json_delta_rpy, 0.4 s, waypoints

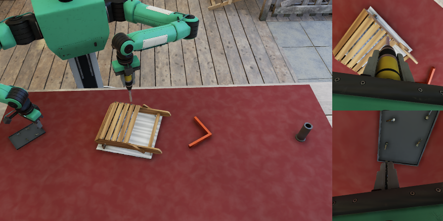R 417 -318 45, 0 9 -100, -81 -59 -6, 2. L 507 130 243, 0 0 -100, 2 100 0, 34. Base. Camera 1401 -94 1136, -58 27 -77, 41 91 1

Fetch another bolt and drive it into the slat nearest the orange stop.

{"right": {"position": {"x": 16.6, "y": 38.2, "z": 12.8}, "rotation": {"roll": 12.0, "pitch": -8.7, "yaw": 24.2}, "grip": 0.00}, "left": {"position": {"x": 0.1, "y": 0.4, "z": 0.6}, "rotation": {"roll": 0.0, "pitch": 0.1, "yaw": 0.0}, "grip": 0.00}, "base": {"forward": -0.2, "left": -0.5, "turn_left": 0.0}}
